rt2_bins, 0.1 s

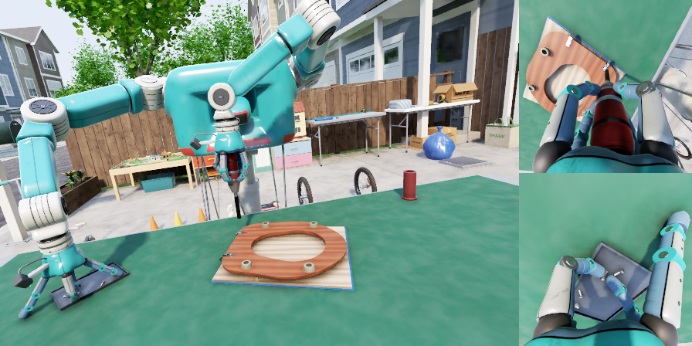R 469 -427 1, 0 2 -100, -88 -48 -1, 8, tips 0 -10 110, 93 0 111, 0 11 110, -96 0 109. L 331 -32 191, -1 -2 -100, -50 -87 2, 28, tips 0 24 122, 17 0 122, 0 -18 123, -24 0 122. Base. Camera 1055 -23 382, -96 8 -25, 12 99 -12

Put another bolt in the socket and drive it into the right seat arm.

0 128 128 128 128 128 128 239 128 130 128 128 128 128 128 126 128 128 128 128 128 128 128 128 128 128 229 128 128 128 128 128 128 128 128 128 128 128 128 128 128 128
